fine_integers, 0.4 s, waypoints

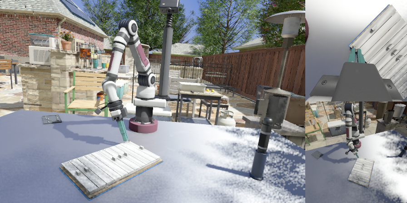R 256 -65 43, 2 33 -94, 100 -2 2, 6. Camera 1064 57 396, -98 -1 -21, -3 100 7
25604,-6475,4292,-20657,-20251,-3713,605

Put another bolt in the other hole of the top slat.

25665,-6610,3856,-20663,-20250,-3724,7
